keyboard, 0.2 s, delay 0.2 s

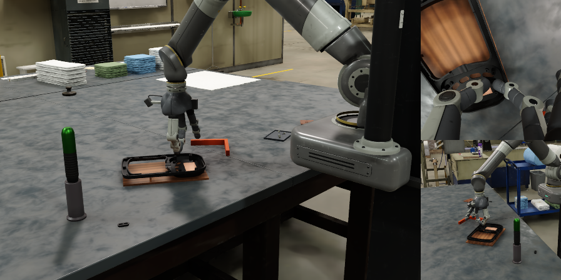R -108 475 1464, 0 100 -2, 25 2 97, 3, tips 0 -13 176, 30 115 165, 0 13 178, -30 115 165. Base. Camera 542, 0 30 95, 100 1 0

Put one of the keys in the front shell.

> x3
